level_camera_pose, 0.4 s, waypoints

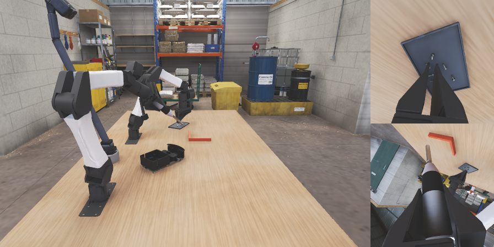R -112 242 1030, 57 50 65, -77 60 22, 36. L -53 457 1528, 3 100 3, -54 -1 84, 10. Camera 498, 0 30 96, 100 1 0
R472560508557550565423560522036 L487614632503600503446499584010

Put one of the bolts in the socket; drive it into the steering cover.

R472560508557550565423560522026 L487618633504600503441500581010
